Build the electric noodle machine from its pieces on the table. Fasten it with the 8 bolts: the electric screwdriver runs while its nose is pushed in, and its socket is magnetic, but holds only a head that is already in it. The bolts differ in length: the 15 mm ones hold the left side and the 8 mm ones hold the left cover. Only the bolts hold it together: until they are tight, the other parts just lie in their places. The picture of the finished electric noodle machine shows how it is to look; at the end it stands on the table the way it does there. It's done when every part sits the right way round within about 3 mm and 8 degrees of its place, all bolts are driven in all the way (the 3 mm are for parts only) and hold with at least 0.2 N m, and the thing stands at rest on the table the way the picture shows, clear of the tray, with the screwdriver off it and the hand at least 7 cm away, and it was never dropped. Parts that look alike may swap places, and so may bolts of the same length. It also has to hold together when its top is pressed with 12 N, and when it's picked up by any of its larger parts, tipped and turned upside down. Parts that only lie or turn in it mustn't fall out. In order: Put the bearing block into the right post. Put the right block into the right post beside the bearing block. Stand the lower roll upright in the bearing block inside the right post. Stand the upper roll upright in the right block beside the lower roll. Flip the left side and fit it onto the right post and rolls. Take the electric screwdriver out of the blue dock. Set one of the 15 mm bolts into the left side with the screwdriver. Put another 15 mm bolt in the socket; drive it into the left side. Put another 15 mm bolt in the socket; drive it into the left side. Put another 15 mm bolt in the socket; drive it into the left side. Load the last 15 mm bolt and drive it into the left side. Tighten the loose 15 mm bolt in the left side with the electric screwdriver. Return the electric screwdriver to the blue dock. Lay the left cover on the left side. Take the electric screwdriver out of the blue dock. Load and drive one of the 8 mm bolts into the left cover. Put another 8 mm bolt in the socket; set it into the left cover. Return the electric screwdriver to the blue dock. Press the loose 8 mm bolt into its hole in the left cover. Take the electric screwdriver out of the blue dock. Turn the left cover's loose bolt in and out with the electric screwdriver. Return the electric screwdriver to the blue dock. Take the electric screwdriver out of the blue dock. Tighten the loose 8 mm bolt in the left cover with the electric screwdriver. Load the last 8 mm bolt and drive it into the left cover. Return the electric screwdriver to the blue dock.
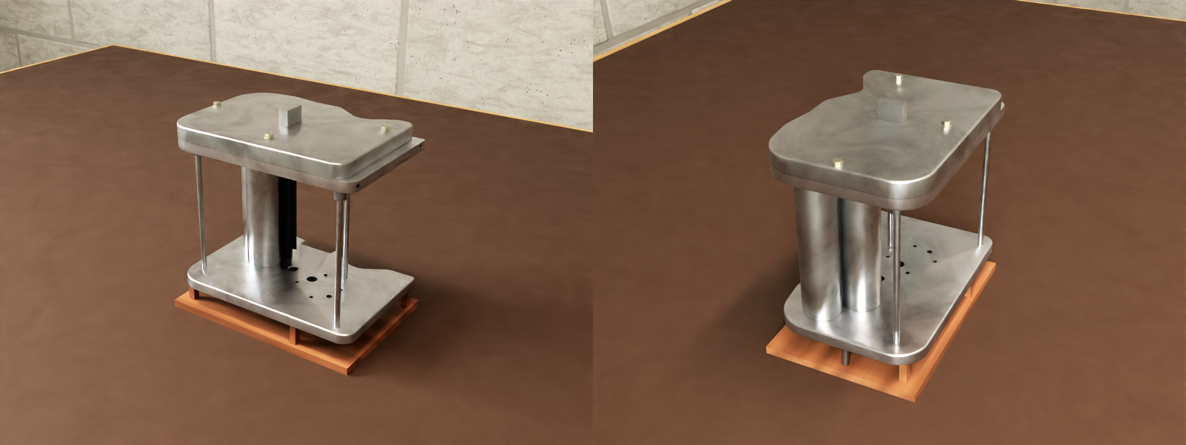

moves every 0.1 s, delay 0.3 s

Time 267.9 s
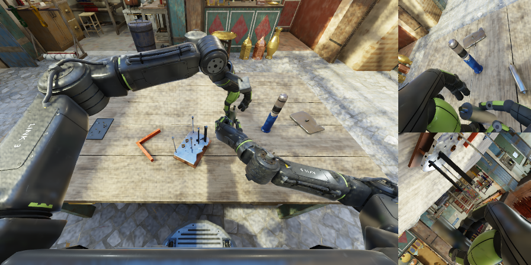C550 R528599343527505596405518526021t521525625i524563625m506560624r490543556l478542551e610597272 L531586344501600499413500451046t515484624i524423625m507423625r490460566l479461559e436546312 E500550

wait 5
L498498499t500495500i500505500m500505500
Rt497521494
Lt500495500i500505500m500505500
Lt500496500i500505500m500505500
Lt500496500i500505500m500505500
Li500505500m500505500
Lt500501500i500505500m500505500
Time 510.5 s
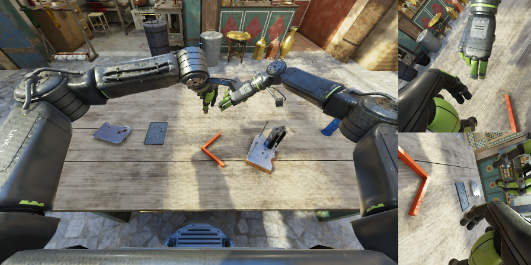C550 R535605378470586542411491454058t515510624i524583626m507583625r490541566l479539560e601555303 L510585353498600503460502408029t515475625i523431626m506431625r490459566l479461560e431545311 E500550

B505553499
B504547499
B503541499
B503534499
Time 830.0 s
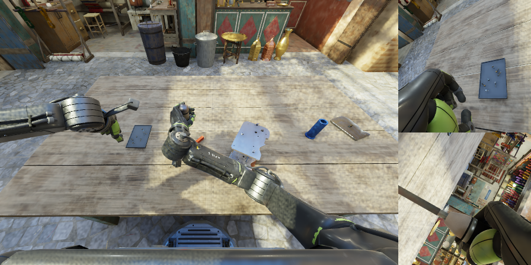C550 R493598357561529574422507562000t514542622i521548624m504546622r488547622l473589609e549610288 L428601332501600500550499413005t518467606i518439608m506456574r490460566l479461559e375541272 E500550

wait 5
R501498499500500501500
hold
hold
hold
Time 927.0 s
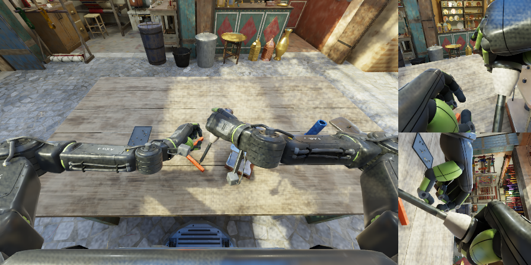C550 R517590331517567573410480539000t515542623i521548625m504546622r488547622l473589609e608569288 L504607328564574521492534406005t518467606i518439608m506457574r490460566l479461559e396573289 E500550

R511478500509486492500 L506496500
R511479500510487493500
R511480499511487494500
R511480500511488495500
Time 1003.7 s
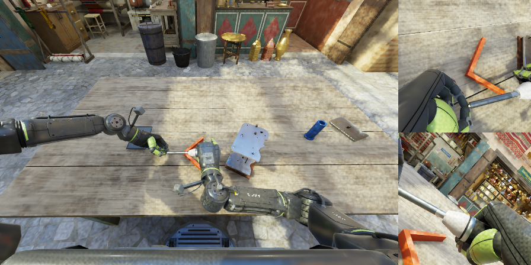C550 R504622330500577563490437577000t515542622i521548625m504545622r488547622l473589609e583615274 L468624325566548442477439424000t517461607i519449606m507455563r490457556l478458551e384552284 E500550

Li500503499
hold
hold
hold
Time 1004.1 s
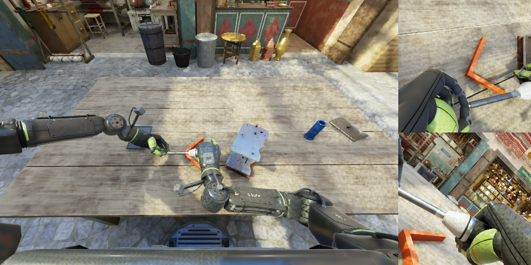C550 R504622330500577563490437577000t515542622i521548625m504545622r488547622l473589609e583615273 L468625325566548442477439424000t518460606i520449606m507455563r490457556l478458551e384552284 E500550

hold
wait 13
L502499498500500501500
L502498499501503505500
L502497500503507510500
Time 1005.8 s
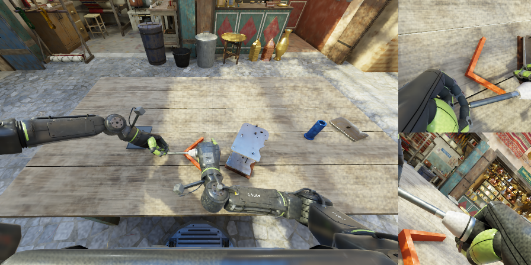C550 R504622330500577563490437577000t515542622i521548625m504545622r488547622l473589609e583614274 L468625325566548442477439424000t518460606i520450607m507455563r490457556l478458551e384552284 E500550

L502497501504510512500
L502497500505511513500
L501497500505510514500
L501497500505509514500e513488512
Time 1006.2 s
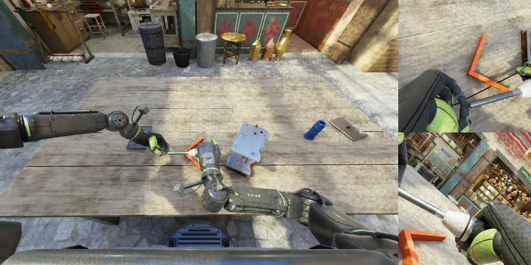C550 R504622330500577563490437577000t515542622i521548625m504545622r488547622l473589609e584614274 L468625325558555440478439424000t518460606i520450607m507455563r490457556l478458551e386549287 E500550

L501497500503507509500
hold
hold
L500499499
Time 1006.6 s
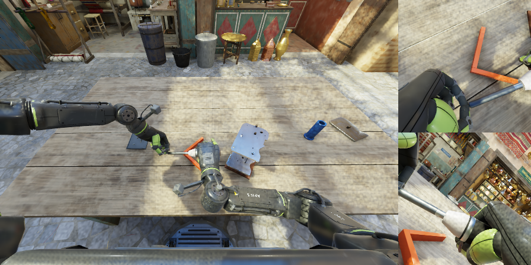C550 R504622330501577563490437577000t515542622i521548625m504545622r488547622l473589609e583615273 L467624325537568437479440423000t518460606i520450607m507455563r490457556l478458551e391543292 E500550

hold
L501500499
hold
hold
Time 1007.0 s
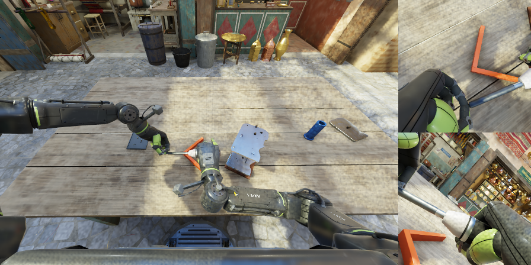C550 R504623330501577563490437577000t515542622i521548625m504545622r488547622l473589609e583615273 L467625325536569436478440423000t518460606i520450607m507455563r490457556l478458551e392543293 E500550

hold
hold
hold
hold
hold
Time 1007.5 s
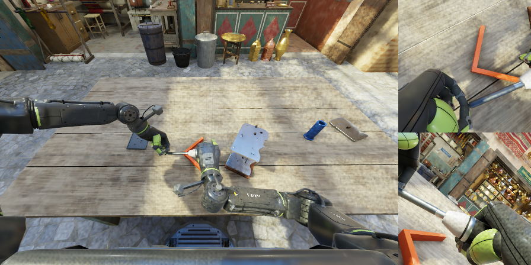C550 R504623330501577563490437577000t515542622i521548625m504545622r488547622l473589609e583615273 L467625325536568436478440423000t518460606i520450607m507455563r490457556l478458551e392544293 E500550

hold
hold
hold
hold
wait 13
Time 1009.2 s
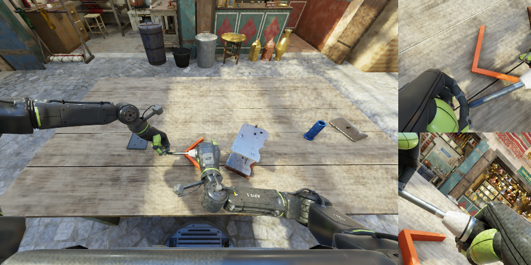C550 R504623330501577563490437577000t515542622i521548625m504545622r488547622l473589609e583615273 L467625325536568436478440423000t518460606i520450607m507455563r490457556l478458551e392544293 E500550

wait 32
L500499499503499500500
L500499499507498500500
L500497499510498499500
L501497498511498498500e489504489
L501498498510497498500
L501499498510497498500e490507489
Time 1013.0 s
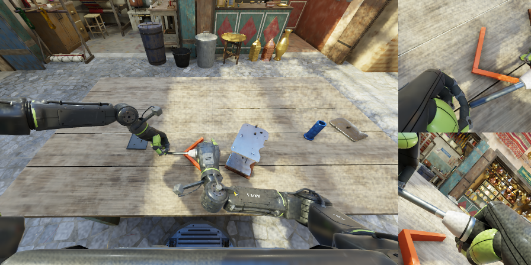C550 R504623330501577563490437577000t515542622i521548625m504545622r488547622l473589609e583615273 L466625326537571440479444420000t518460606i520450607m507455563r490457556l478458551e391543291 E500550

L501498499510497499500e489509488
L501498498510497499500
L501498498508498499500
hold
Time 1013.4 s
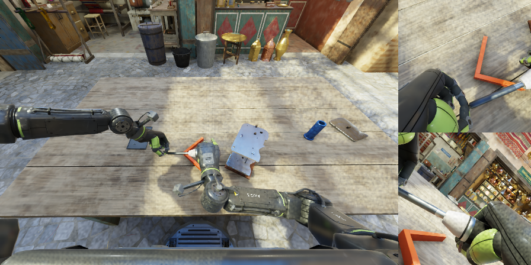C550 R504623330501577563490437577000t515542622i521548625m504545622r488547622l473589609e583615274 L467625326541578453481457412000t518460606i520450607m507455563r490457556l478458551e386544287 E500550

hold
hold
hold
hold
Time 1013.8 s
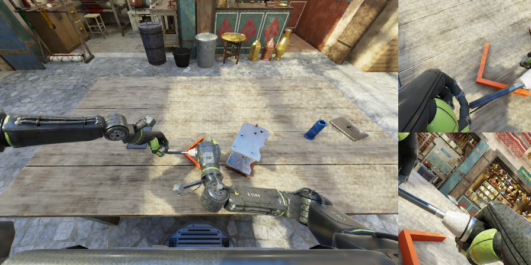C550 R503622330501577563491437577000t515542622i521548625m504545622r488547622l473589609e582615274 L466625327543582463482467407000t518460606i520450607m507455563r490457556l478458551e382546285 E500550

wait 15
L501499499502500499500
L501499499506499499500
L501499498510498499500
L501498498511497498500
L501498499510497498500
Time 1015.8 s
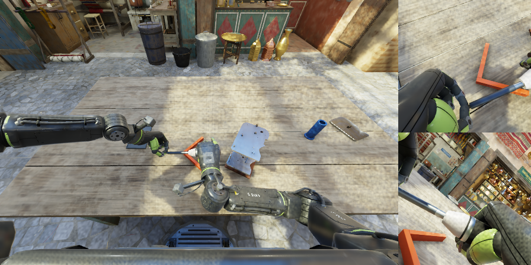C550 R503622330501577563491437577000t515542622i521548625m504545622r488547622l473589609e582615274 L466625327543582463482468407000t518460606i520450607m507455563r490457556l478458551e382546285 E500550

L501499499510497498500
L501499498510498499500
L501499498510498499500
L501500498508498499500
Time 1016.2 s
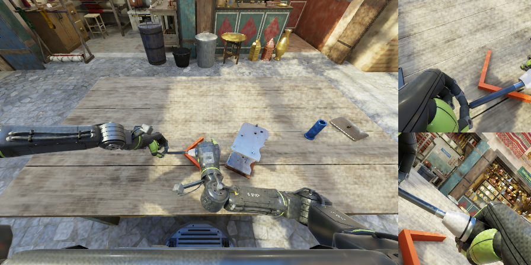C550 R503622330501577563491437577000t515542622i521548625m504545622r488547622l473589609e582615274 L466625327546586477485482403000t518460606i520450607m507455563r490457556l478458551e379549281 E500550

hold
L501499499
hold
L501499499501500500500
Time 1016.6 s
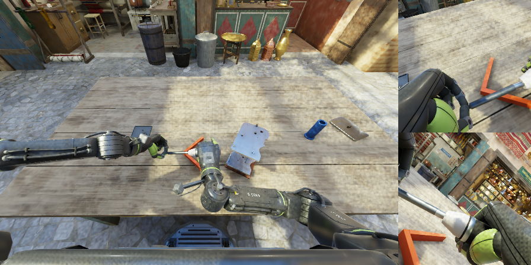C550 R503622330501577563490437577000t515542622i521548625m504545622r488547622l473589609e582615274 L466625328548587490488495401000t518460606i520450607m507455563r490457556l478458551e376555277 E500550

L501499499
hold
hold
hold
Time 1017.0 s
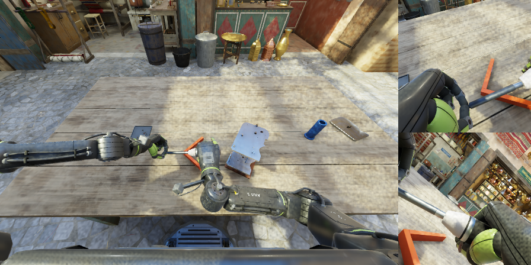C550 R503623331501577563491437577000t515542622i521548625m504545622r488547622l473589609e582615274 L466625328549587491488497401000t518460606i520450607m507455563r490457556l478458551e376555276 E500550

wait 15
L501499499503499499500
L501498499507498499500
L501498498510497499500
L501498498510497498500
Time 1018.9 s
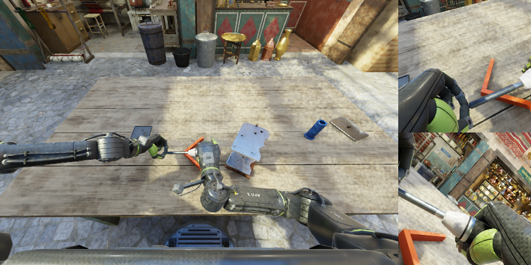C550 R503623331501577563491437577000t515542622i521548625m504545622r488547622l473589609e582615274 L466625328549587492488497401000t518460606i520450607m507455563r490457556l478458551e376556276 E500550

L502499498510498498500
L501499498511498498500
L501499498511497498500
L502499498510497499500
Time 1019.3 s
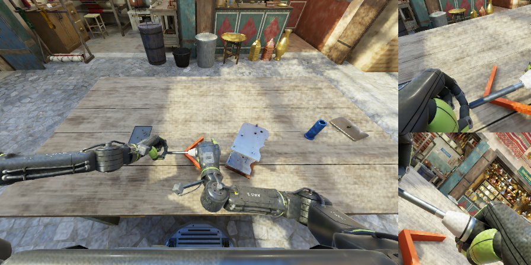C550 R503622331501577563491437577000t515542622i521548625m504545622r488547622l473589609e582615274 L466625328551586505492511401000t518460606i520450607m507455563r490457556l478458551e374560272 E500550

L502499499507498499500
L502499499
L501500499
hold
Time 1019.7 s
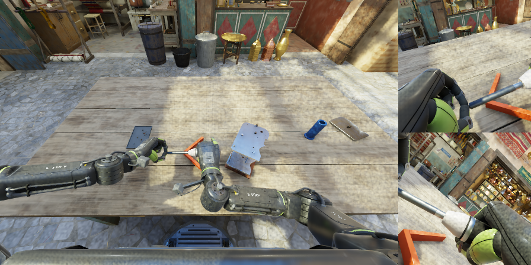C550 R503623331501577563491437577000t515542622i521548625m504545622r488547622l473589609e582615274 L466625328552583520496526403000t518460606i520450607m507455563r490457556l478458551e374566269 E500550

hold
hold
hold
hold
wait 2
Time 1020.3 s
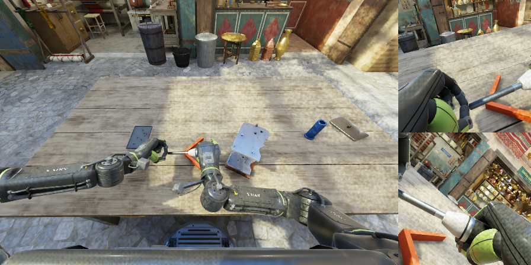C550 R503623331502577563490437577000t515542622i521548625m504545622r488547622l473589609e582615274 L467625328553582521496527404000t518460606i520450607m507455563r490457556l478458551e374567268 E500550

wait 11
L501500499504499500500
L501499498508498500500
L502499498510497501500
L501498498511496500500
L501498498511497499500e503510499
L501498499510497499500
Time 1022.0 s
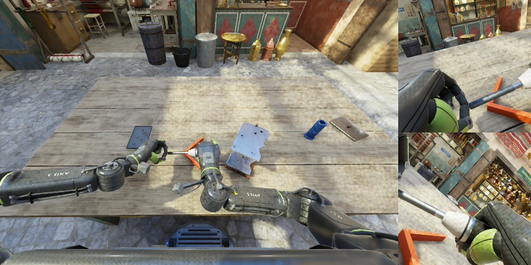C550 R503623331502577563490437577000t515542622i521548625m504545622r488547622l473589609e582615274 L466625328551580530499535407000t518460606i520450607m507455563r490457556l478458551e374570267 E500550

L502500499510497499500
L502500499510498498500
R501498499500500501500 L501500499506499499500
hold
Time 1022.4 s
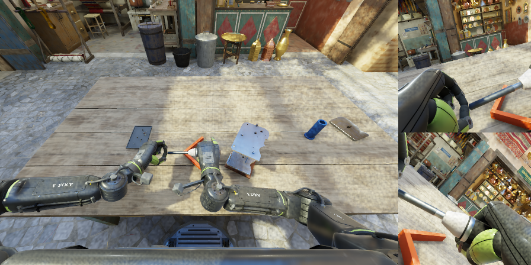C550 R503622331502577563491437577000t515542622i521548625m504545622r488547622l473589609e581615274 L466624329551575542503548412000t518460606i520450607m507455563r490457556l478458551e375573267 E500550

hold
hold
hold
L501499499
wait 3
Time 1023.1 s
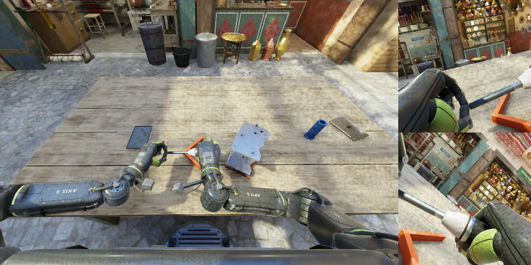C550 R503622331502577564491437577000t515542622i521548625m504545622r488547622l473589609e581615274 L467624329551571548505554416000t518460606i520450607m507455563r490457556l478458551e375576266 E500550

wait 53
L501499499501499501500
L500498499501497504500
L499499499
hold
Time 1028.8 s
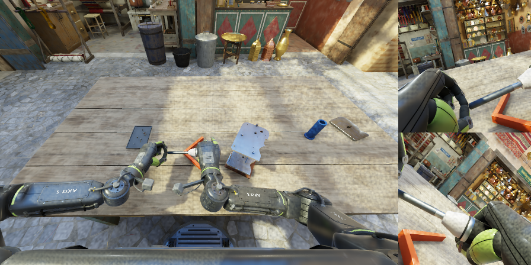C550 R503622331501577564491437577000t515542622i521548625m504545622r488547622l473589609e581615274 L466624329551571548505554416000t518460606i520450607m507455563r490457556l478458551e375576266 E500550

L499500499
L498499499
hold
Rt509523490
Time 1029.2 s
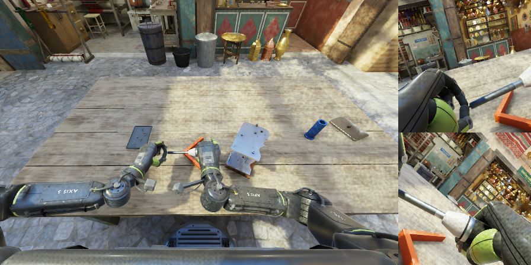C550 R503622331501577564491437577000t515542622i521548625m504545622r488547622l473589609e581615274 L466624329547572550505555416000t518460606i520450607m507455563r490457556l478458551e376577267 E500550

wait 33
Rt508523490
hold
hold
hold
hold
hold
hold
hold
hold
hold
